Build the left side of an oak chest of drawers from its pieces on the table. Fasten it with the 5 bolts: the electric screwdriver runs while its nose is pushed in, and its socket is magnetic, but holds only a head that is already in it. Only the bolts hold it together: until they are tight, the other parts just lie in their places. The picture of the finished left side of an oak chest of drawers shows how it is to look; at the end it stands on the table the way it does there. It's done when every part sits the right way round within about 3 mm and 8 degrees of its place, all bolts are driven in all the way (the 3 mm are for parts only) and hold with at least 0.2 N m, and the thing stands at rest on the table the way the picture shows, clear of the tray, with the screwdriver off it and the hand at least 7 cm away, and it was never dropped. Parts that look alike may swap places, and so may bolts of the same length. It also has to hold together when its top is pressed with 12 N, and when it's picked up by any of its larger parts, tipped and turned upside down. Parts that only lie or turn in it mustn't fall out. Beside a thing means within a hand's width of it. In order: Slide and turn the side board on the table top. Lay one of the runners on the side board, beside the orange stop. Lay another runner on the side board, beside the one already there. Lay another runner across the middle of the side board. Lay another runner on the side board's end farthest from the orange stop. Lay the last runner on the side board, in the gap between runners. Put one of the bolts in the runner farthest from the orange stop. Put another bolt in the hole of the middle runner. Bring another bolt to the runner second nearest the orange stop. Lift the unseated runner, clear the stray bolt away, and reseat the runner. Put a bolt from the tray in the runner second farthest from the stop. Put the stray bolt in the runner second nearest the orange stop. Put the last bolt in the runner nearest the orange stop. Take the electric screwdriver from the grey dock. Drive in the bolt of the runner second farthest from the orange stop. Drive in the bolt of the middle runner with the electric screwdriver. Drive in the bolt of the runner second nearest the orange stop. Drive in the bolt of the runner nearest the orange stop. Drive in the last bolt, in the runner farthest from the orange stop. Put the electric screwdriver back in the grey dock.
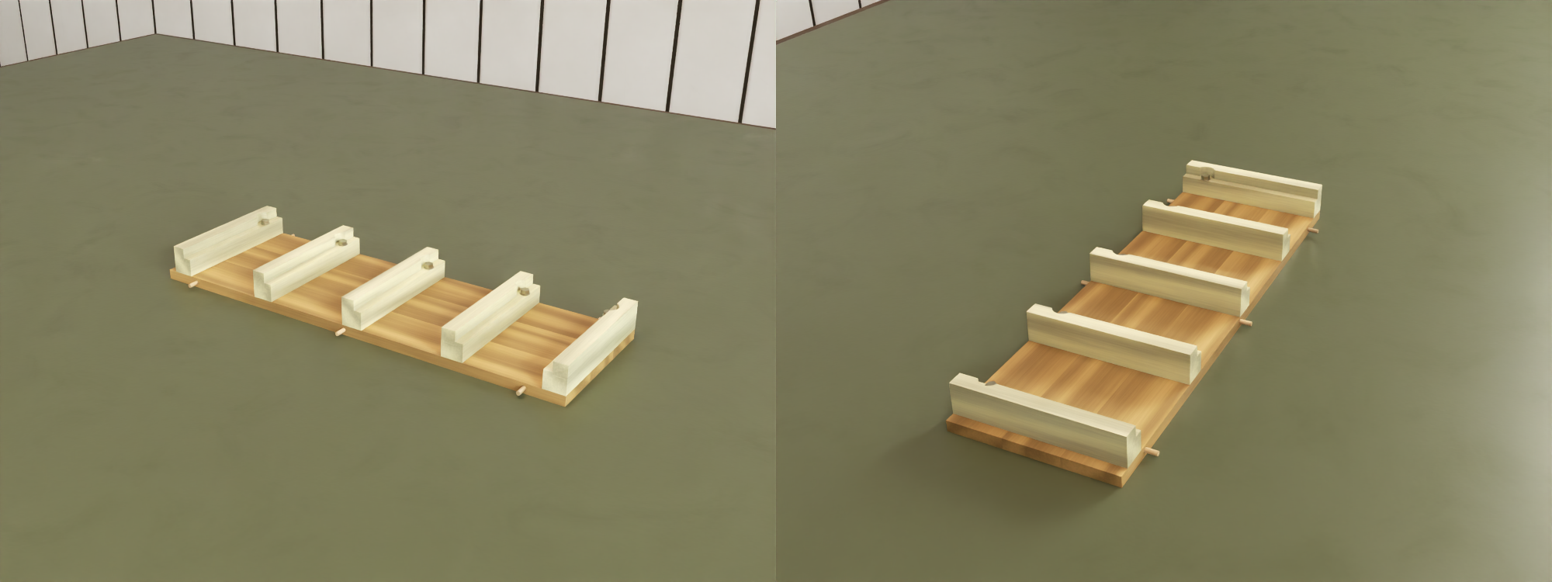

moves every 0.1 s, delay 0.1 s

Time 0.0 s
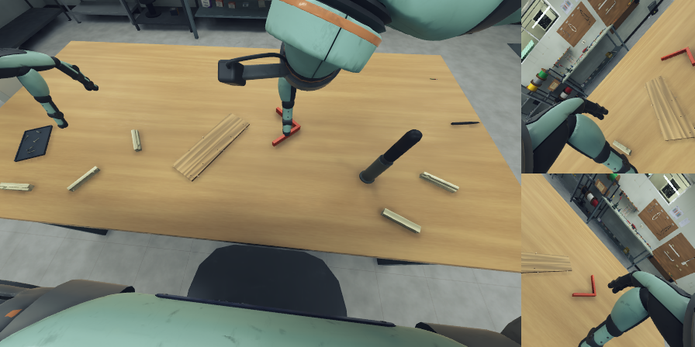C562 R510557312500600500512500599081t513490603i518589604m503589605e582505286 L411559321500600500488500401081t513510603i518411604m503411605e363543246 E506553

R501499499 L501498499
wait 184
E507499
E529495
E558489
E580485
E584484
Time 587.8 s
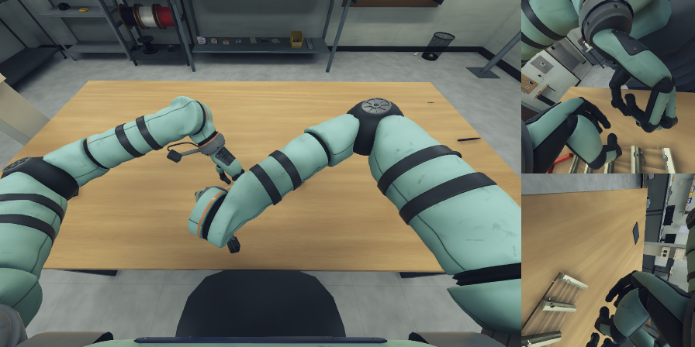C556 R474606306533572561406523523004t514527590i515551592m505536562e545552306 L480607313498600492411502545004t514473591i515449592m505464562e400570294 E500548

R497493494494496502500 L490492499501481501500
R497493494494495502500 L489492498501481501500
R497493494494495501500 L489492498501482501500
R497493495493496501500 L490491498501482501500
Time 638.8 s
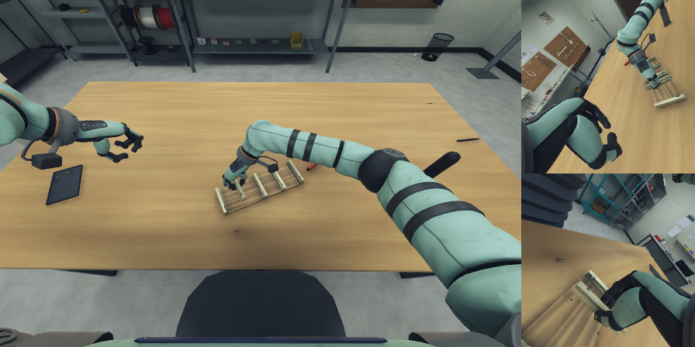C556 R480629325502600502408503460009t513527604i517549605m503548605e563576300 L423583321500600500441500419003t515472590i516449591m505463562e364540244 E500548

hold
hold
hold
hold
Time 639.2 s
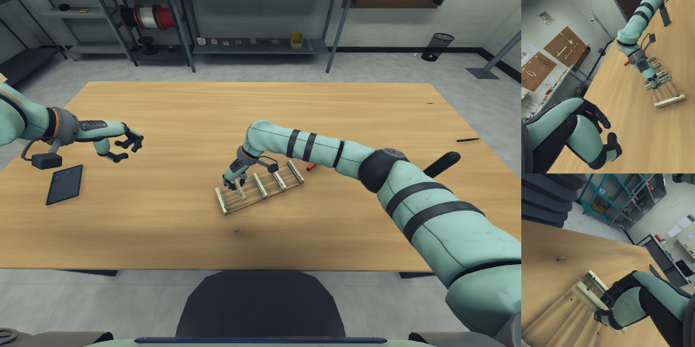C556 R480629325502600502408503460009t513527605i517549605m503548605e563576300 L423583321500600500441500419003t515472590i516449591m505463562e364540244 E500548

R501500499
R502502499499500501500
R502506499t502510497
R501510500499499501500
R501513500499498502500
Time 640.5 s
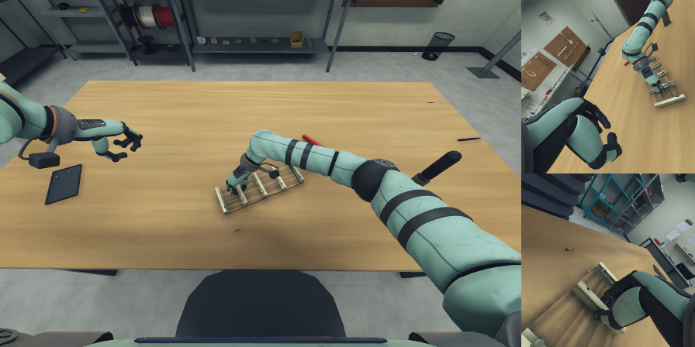C556 R481639325499600499409499458008t513527605i518549605m503548605e561582298 L423582320500600500441500419003t515472590i516449591m505463562e364540243 E500548

hold
hold
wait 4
Rm500498499
hold
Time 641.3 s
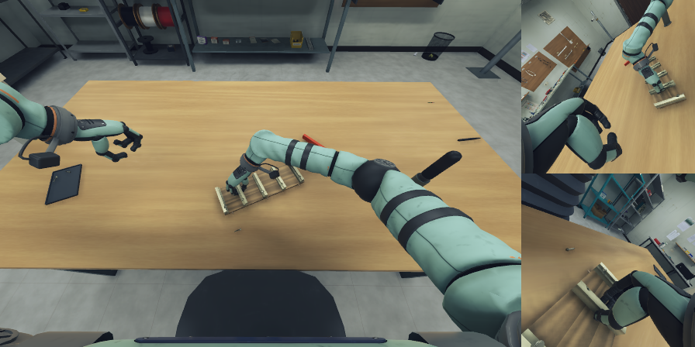C556 R481639325499600499409499458008t513527605i518549605m503548605e561582298 L423582320500600500441500419003t515472590i516449591m505463562e364540243 E500548

Rt500509497i500492497m500495498
hold
hold
Ri499495498
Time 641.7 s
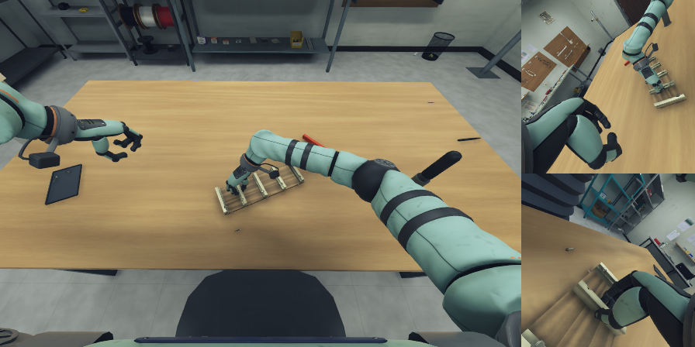C556 R481639325499600499409499458004t513529604i518546604m503546605e561582298 L422582320500600500441500419003t515472590i516449591m505463562e364540243 E500548

hold
hold
hold
hold
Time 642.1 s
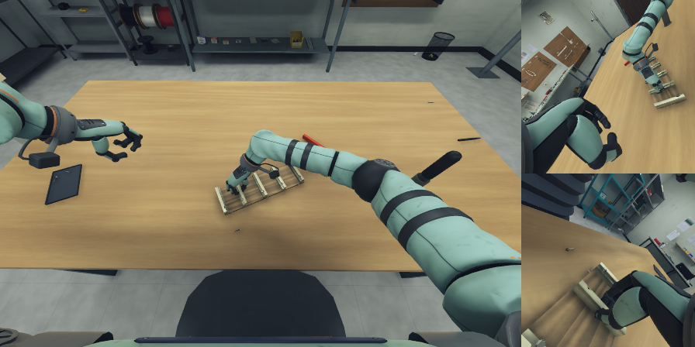C556 R481639325499600499409499458004t513529604i517546604m503546605e561582298 L422582320500600500441500419003t515472590i516449591m505463562e364540243 E500548

R500499499500501500500
R500500499501502499500
R500501499
R501501499501501499500
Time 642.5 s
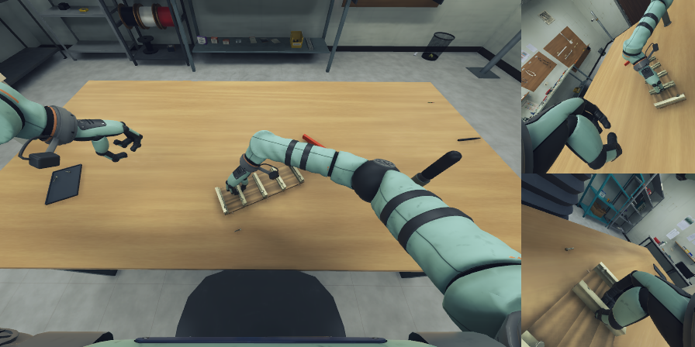C556 R481639325500600499409500459004t513529604i517546604m503546605e561582298 L422582320500600500441500419003t515472590i516449591m505463562e364540243 E500548

R501502499
Rt501510497i500496499
Ri500497499
hold
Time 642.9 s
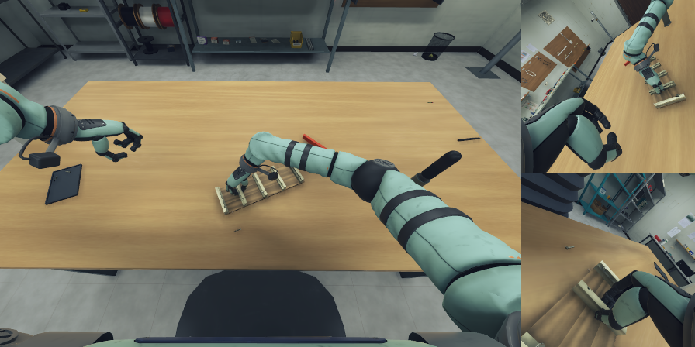C556 R481640325501600500408501460004t513529604i517545604m503546605e561582298 L422582321500600500441500419003t515472590i516449591m505463562e364540244 E500548

hold
hold
hold
hold
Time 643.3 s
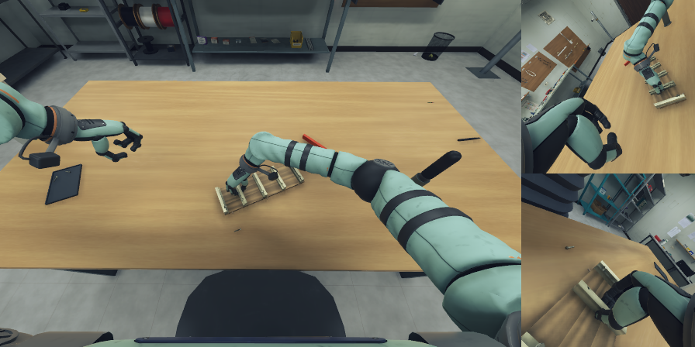C556 R481640325501600500408501460004t513529604i517545604m503546605e561582298 L422582321500600500441500419003t515472590i516449591m505463562e364540244 E500548

hold
hold
hold
hold
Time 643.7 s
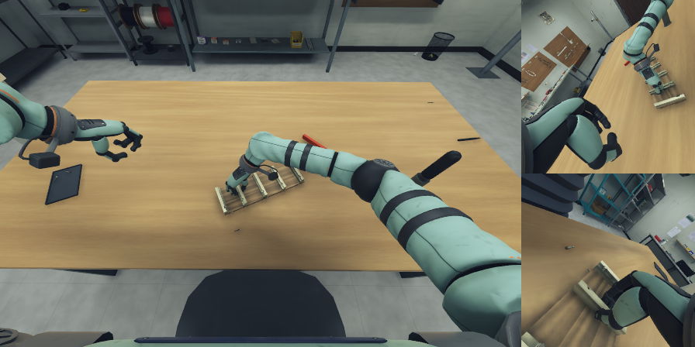C556 R481640325501600500408501460004t513529604i517545604m503546605e561582298 L422582321500600500441500419003t515472590i516449591m505463562e364540244 E500548

hold
hold
hold
hold
